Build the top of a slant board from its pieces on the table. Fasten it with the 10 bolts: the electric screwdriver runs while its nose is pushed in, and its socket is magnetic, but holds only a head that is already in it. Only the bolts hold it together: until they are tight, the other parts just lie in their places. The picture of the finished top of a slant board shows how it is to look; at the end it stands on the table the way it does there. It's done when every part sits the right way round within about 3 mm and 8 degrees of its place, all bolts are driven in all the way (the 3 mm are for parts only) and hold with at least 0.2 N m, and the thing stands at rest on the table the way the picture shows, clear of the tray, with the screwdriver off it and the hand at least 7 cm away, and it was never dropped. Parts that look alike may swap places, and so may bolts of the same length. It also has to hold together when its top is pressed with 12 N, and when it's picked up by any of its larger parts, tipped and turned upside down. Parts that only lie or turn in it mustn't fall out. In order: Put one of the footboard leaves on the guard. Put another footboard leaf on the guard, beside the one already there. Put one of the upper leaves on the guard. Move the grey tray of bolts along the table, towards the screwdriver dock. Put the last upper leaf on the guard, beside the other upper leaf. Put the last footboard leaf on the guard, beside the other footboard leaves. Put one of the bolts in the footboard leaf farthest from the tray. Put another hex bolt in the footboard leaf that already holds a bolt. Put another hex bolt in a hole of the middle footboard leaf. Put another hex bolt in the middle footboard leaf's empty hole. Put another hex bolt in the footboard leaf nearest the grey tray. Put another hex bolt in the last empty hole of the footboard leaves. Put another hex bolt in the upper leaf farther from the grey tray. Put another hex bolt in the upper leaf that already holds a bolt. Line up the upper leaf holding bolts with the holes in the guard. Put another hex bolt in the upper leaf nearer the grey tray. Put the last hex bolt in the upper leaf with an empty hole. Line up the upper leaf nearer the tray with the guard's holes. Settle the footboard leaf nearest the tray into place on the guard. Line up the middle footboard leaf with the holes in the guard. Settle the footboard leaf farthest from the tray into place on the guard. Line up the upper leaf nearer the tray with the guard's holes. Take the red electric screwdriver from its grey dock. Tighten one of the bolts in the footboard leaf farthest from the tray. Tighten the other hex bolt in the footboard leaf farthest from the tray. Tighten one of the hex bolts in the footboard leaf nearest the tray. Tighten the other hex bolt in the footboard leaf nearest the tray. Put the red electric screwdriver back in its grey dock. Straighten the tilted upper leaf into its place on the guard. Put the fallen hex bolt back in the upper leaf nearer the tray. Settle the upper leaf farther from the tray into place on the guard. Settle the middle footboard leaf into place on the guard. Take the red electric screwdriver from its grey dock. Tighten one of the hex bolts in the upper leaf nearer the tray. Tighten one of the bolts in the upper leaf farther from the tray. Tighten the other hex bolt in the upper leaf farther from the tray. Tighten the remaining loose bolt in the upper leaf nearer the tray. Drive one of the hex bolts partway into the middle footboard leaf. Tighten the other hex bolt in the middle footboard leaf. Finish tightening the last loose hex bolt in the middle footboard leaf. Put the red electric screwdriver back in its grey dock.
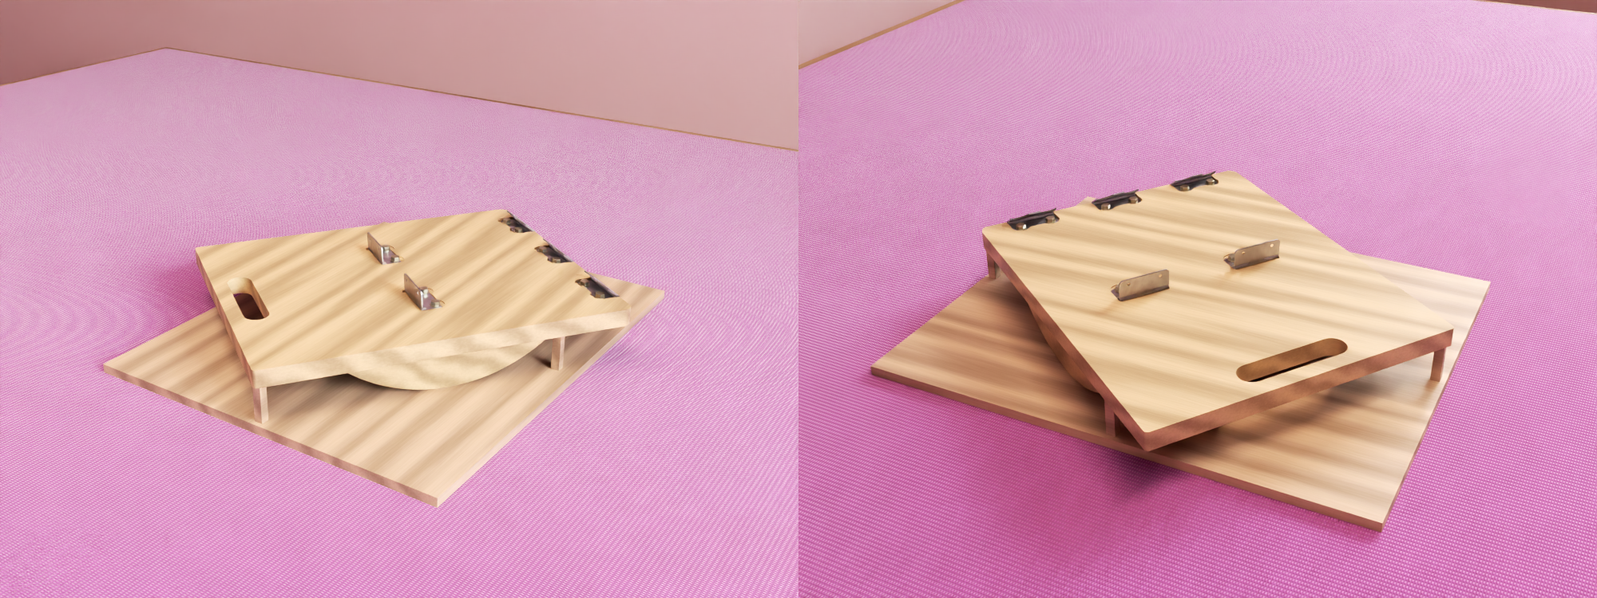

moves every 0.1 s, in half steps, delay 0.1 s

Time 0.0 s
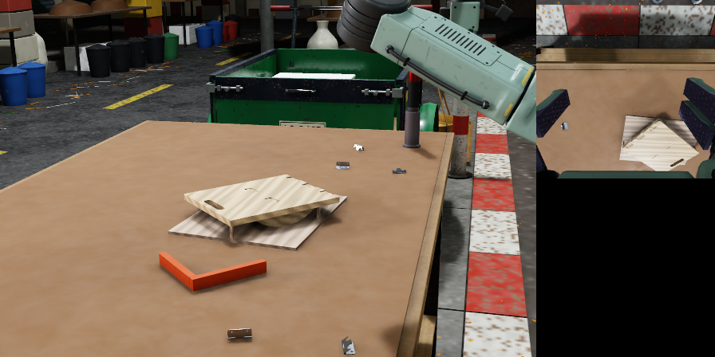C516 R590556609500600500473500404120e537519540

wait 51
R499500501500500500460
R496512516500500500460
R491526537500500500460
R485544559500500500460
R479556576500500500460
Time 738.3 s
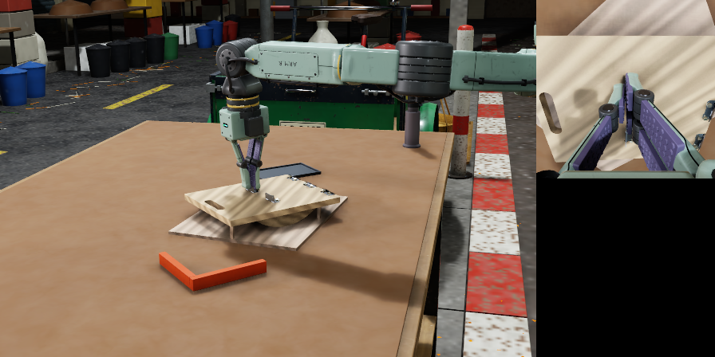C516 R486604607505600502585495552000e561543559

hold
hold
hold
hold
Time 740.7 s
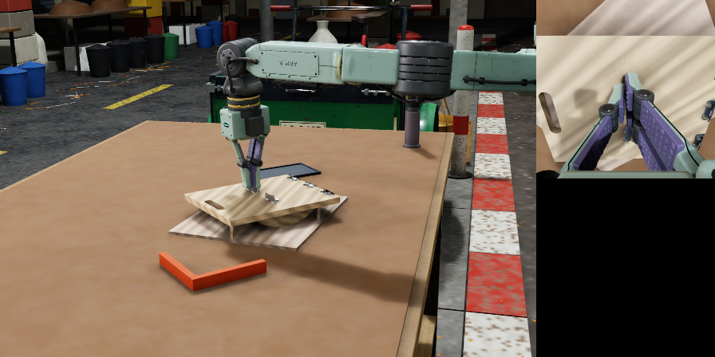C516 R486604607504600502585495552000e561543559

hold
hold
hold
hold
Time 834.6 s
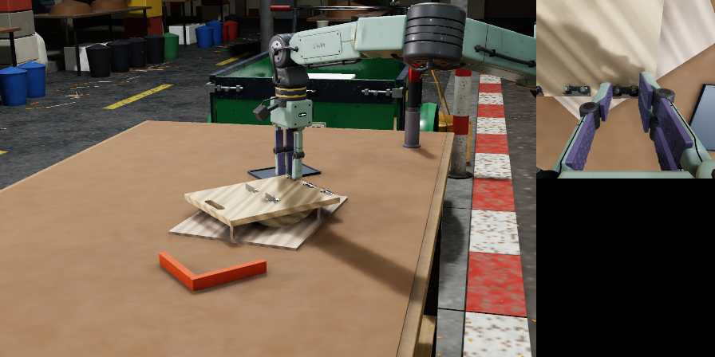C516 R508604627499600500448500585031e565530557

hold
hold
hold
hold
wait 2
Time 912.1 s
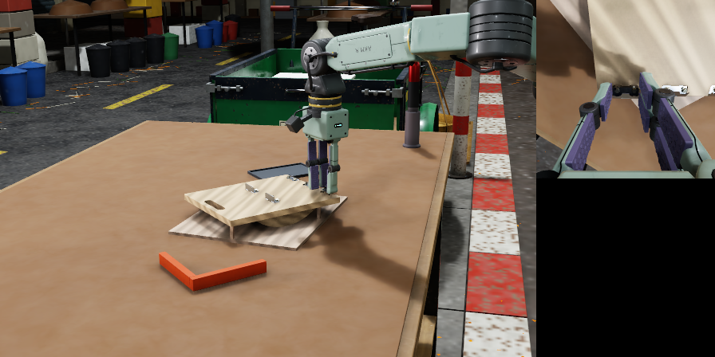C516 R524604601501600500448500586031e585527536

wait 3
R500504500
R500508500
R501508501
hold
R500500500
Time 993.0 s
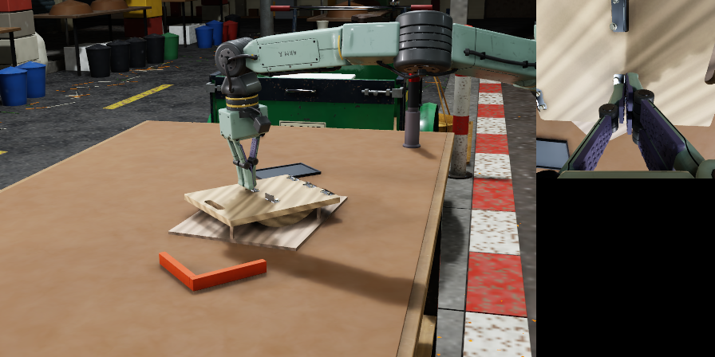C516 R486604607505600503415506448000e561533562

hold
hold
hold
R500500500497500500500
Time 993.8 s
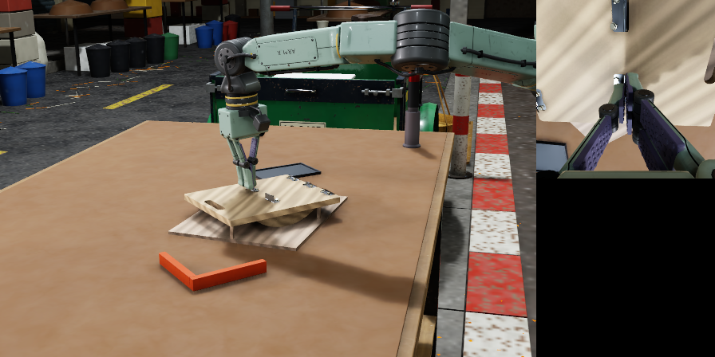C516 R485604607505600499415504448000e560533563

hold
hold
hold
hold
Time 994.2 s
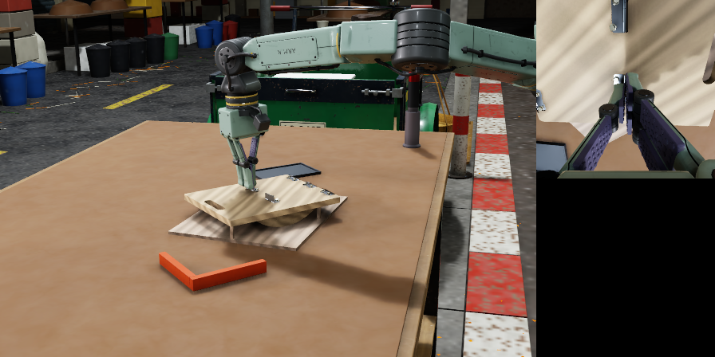C516 R485604607505600499415504448000e560532563

hold
hold
hold
hold
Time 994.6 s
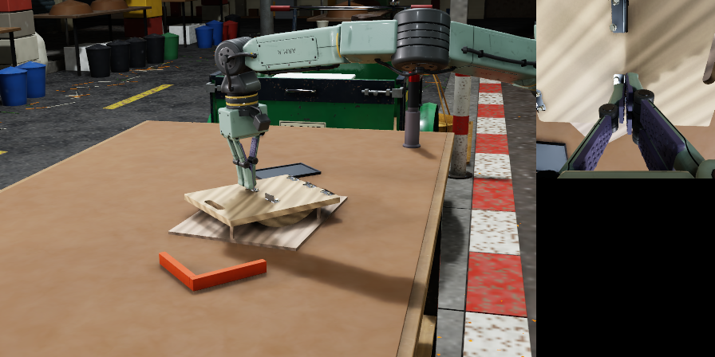C516 R485603607505600499415504448000e561532563

R500502500
hold
R503498500
R503496500
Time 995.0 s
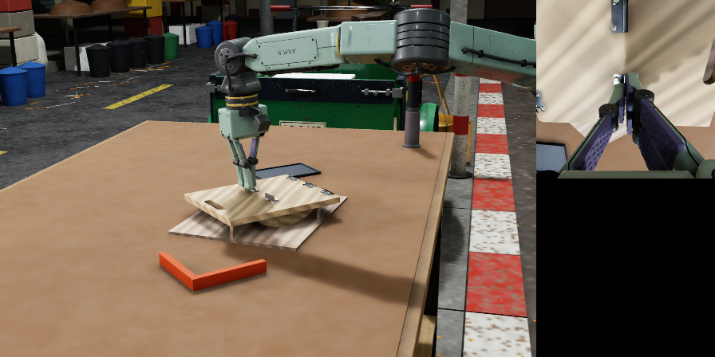C516 R486604607505600499415504448000e560532563

hold
hold
hold
hold
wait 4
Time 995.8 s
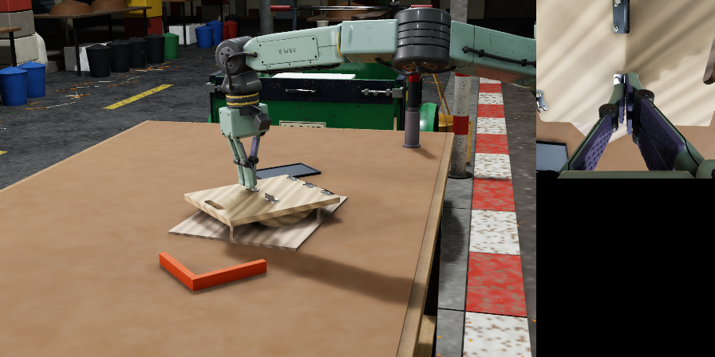C516 R486603607505600499415504448000e561532563

R499500501503500500500
R499500501504500501500
hold
hold
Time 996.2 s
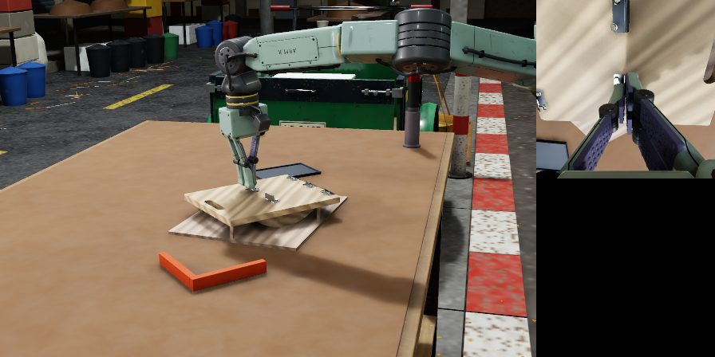C516 R486603607505600501415505448000e561532563

hold
hold
hold
hold
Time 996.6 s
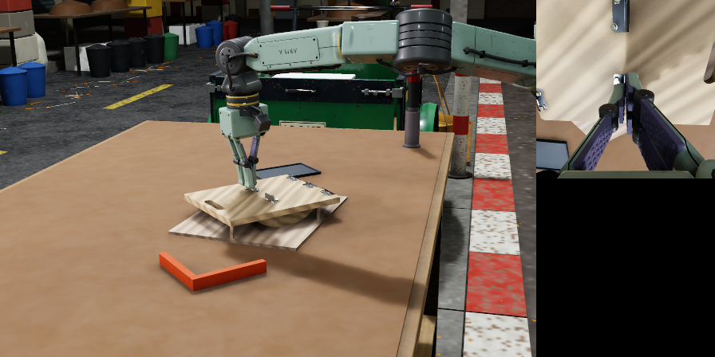C516 R486603607505600501415504448000e561532562

hold
hold
R500500500501500501500
R500500500504500501500
R499498499504500501500
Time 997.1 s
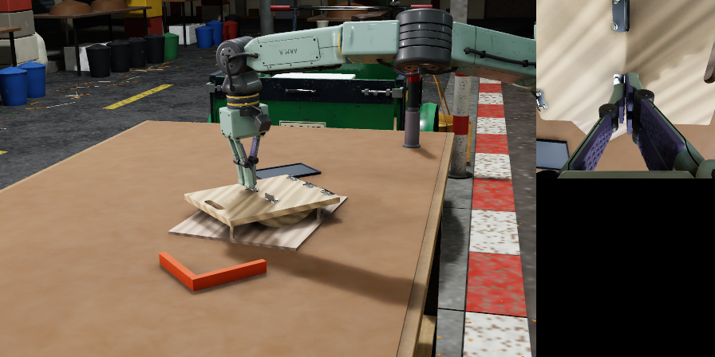C516 R486603607504600502415504448000e561532562

hold
R500500500
hold
hold
hold
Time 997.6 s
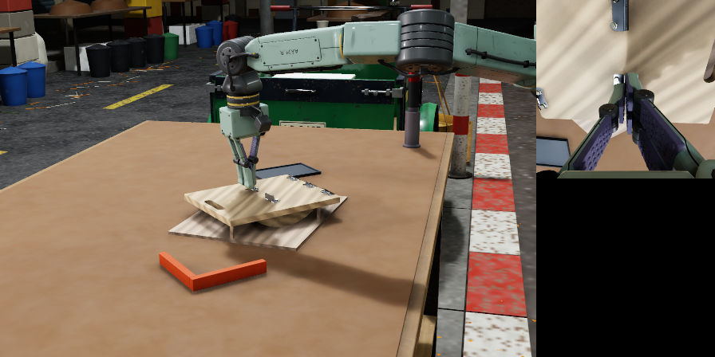C516 R486603607504600503415505448000e562532561

hold
hold
hold
R500500500497500500500
R500500500494500497500
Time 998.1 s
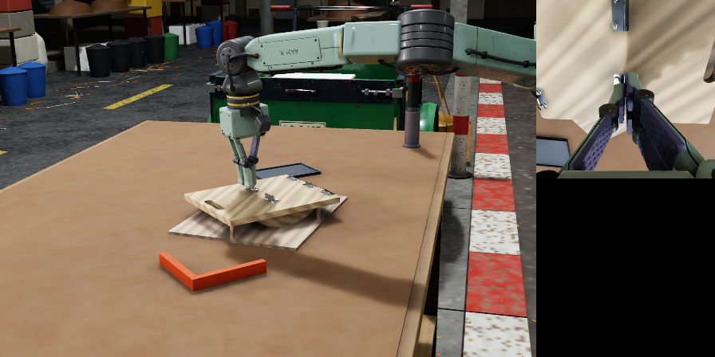C516 R486603607504600503415505448000e562532561

hold
hold
hold
hold
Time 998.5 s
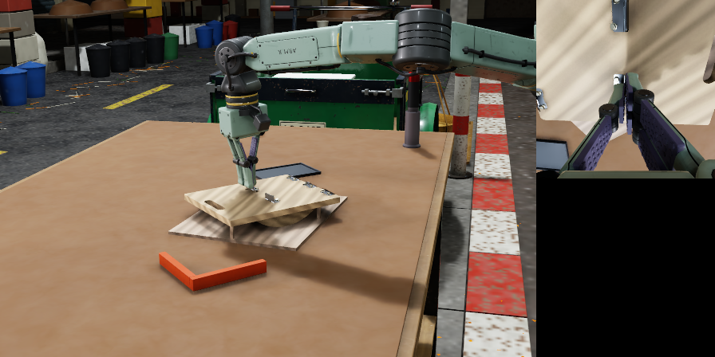C516 R486603607505600501415505448000e561532563

hold
hold
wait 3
R500506500
R500510500
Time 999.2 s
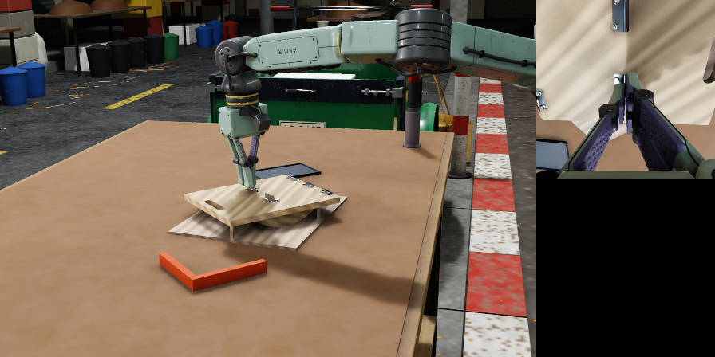C516 R486603607505600501415505448000e561532563

hold
hold
hold
hold
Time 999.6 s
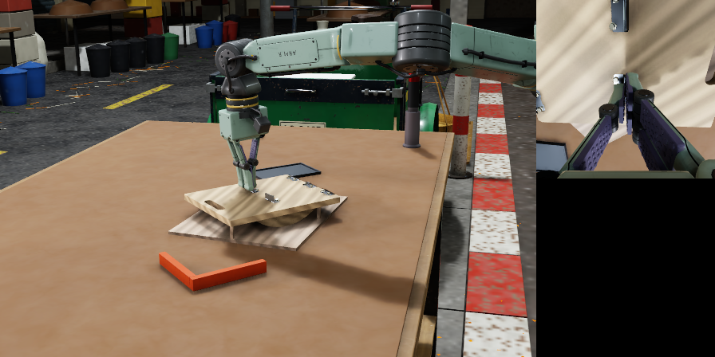C516 R486604607505600501415505448000e561533563

hold
hold
hold
hold
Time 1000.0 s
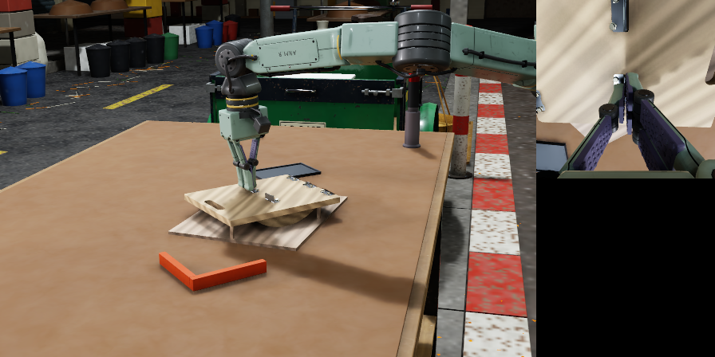C516 R486604607505600501415505448000e561533563

hold
hold
hold
hold
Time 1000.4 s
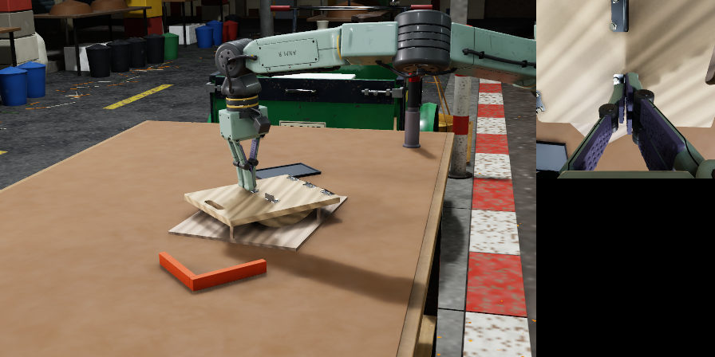C516 R486604607505600501415505448000e561533563

hold
hold
hold
hold
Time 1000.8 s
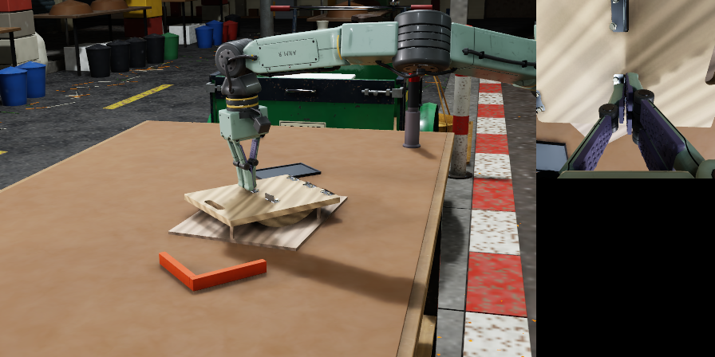C516 R486604607505600501415505448000e561533563

hold
hold
hold
hold
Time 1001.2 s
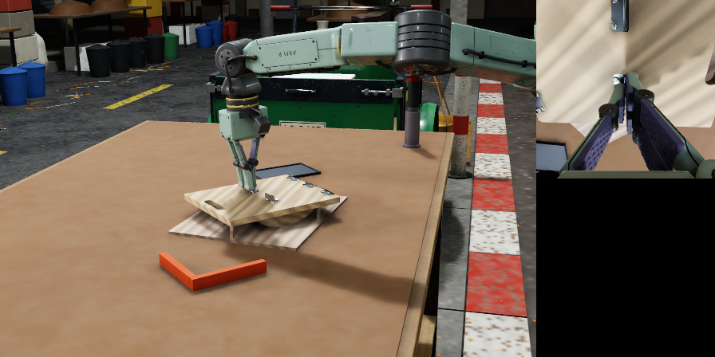C516 R486604607505600501415505448000e561533563

hold
hold
hold
hold
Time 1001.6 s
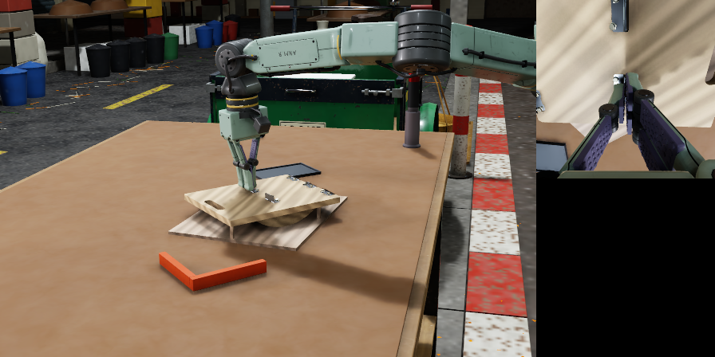C516 R486604607505600501415505448000e561533563

hold
hold
hold
hold
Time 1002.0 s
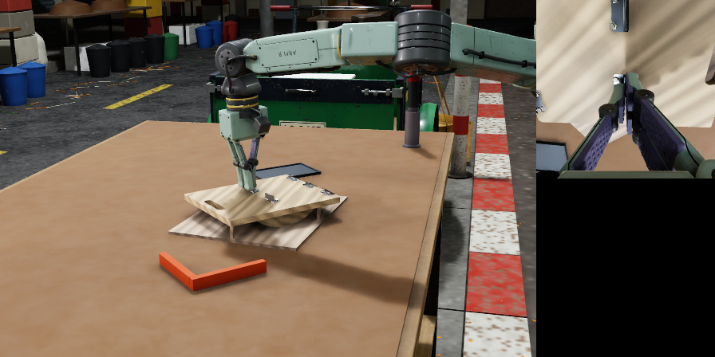C516 R486604607505600501415505448000e561533563

hold
hold
hold
hold
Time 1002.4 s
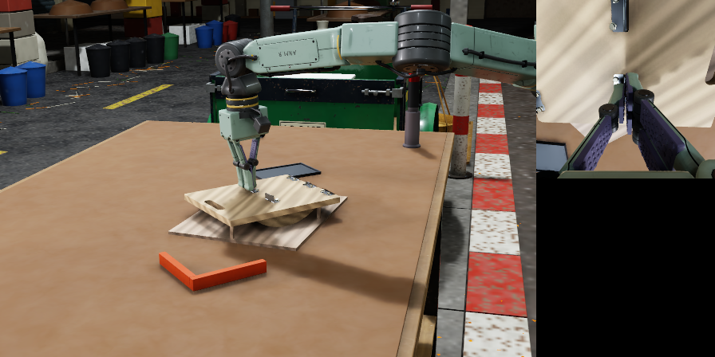C516 R486604607505600501415505448000e561533563

hold
hold
hold
hold
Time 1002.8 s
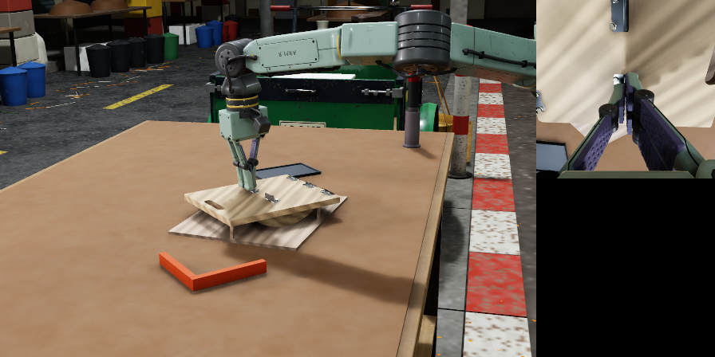C516 R486604607505600501415505448000e561533563

hold
hold
hold
hold
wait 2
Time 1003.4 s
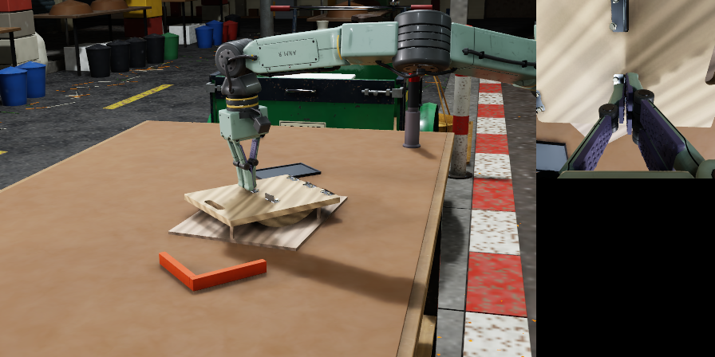C516 R486604607505600501415505448000e561533563

hold
hold
hold
hold
hold
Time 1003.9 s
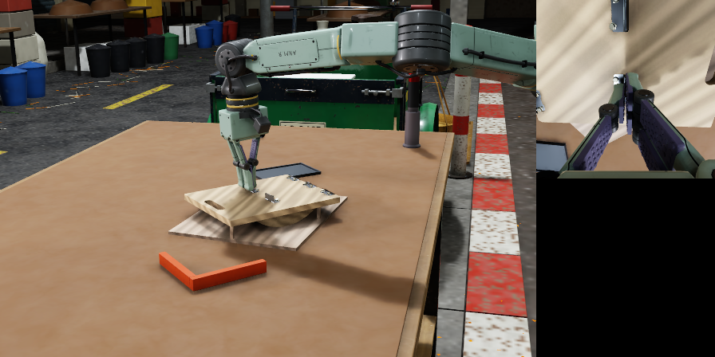C516 R486604607505600501415505448000e561533563

hold
hold
hold
hold
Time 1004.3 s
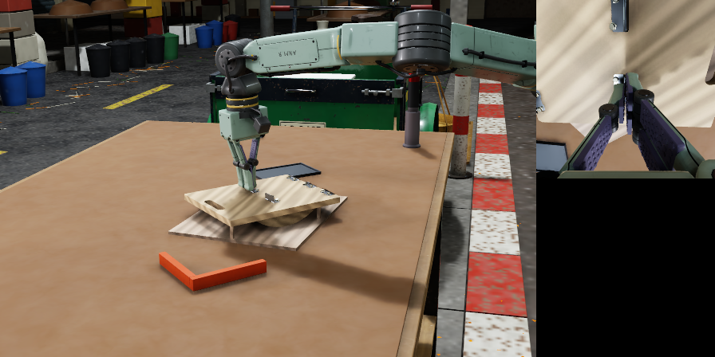C516 R486604607505600501415505448000e561533563

hold
hold
hold
hold
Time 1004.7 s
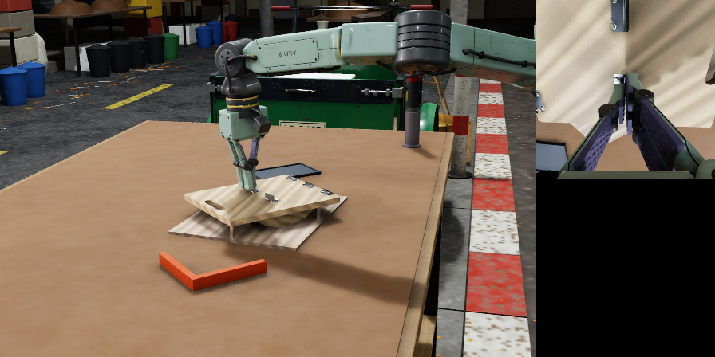C516 R486604607505600501415505448000e561533563

hold
hold
hold
R500500500500500500514
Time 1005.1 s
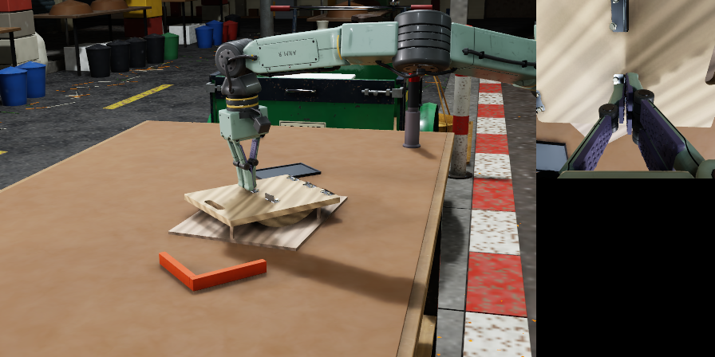C516 R486604607505600501415505448000e561533563

R500500500500500500503
hold
hold
R500498500
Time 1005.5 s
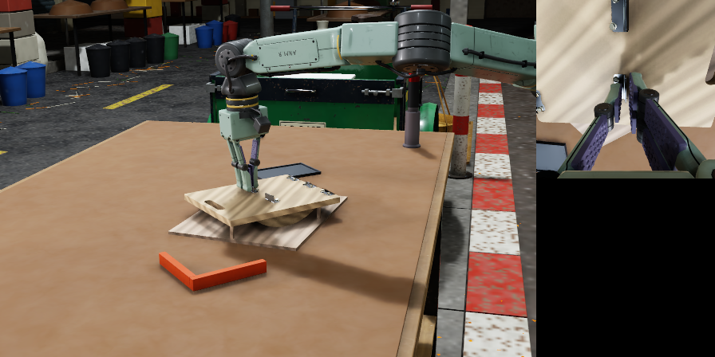C516 R486604607505600501415505448008e561533563

R500494500
R500488500500500500536
R500482500
R499480501500500500540
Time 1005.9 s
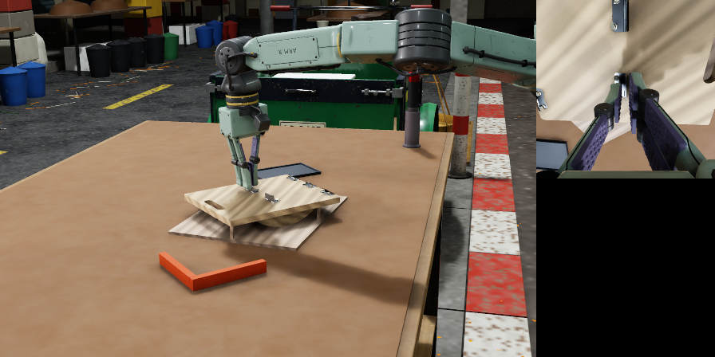C516 R486603607505600501415505448011e561532563

R499484501500500500540
R500492500500500500534
hold
R500500500
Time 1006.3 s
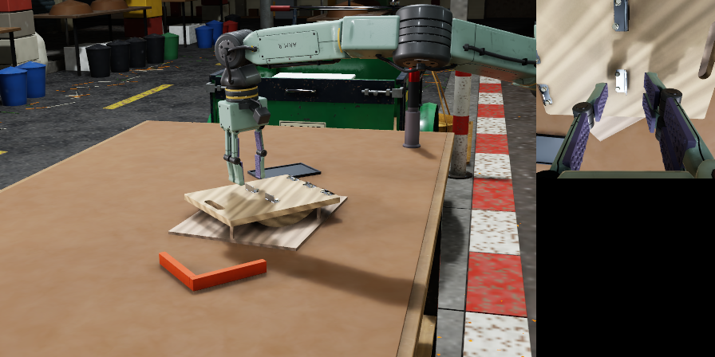C516 R485600607505600501415505448047e561531563

hold
hold
hold
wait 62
R503482503
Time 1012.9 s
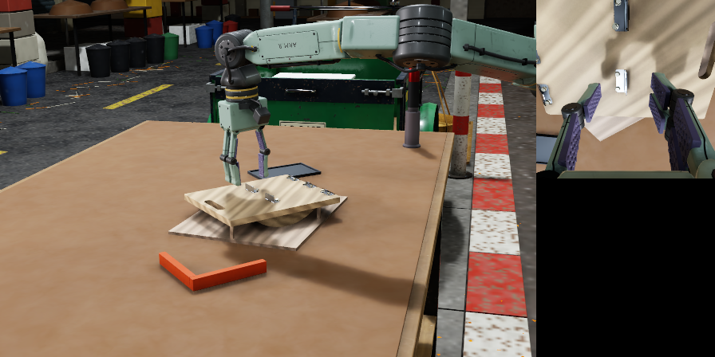C516 R485600607505600501415505448058e561531563

R506460506500504500505
R519450526500518500500
R535458547500534500500
R543466561499544501496
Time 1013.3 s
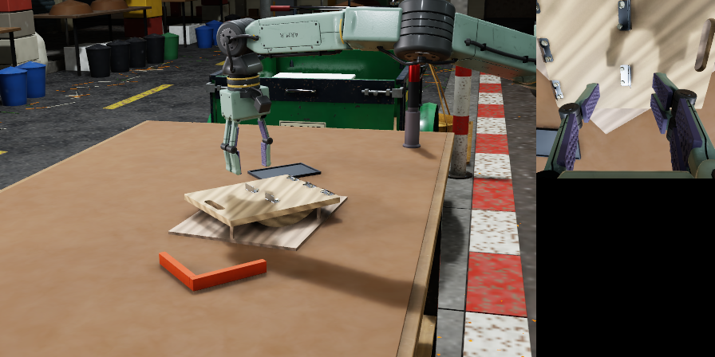C516 R487593610505600501412504453064e562527563

R547470563499550501500
R550472563500552500500
R554476562501550499500
R552478561501548499500
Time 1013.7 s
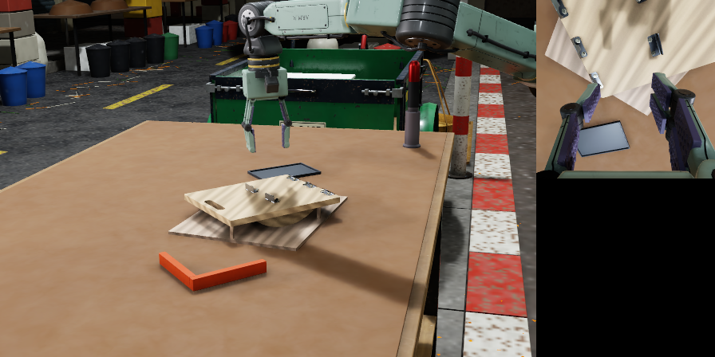C516 R497587623503600498401503486060e563522565

R550478563500550500500e493506510
R550476566500550500500e487520510
R552476564501550499500
R553476566501550499500
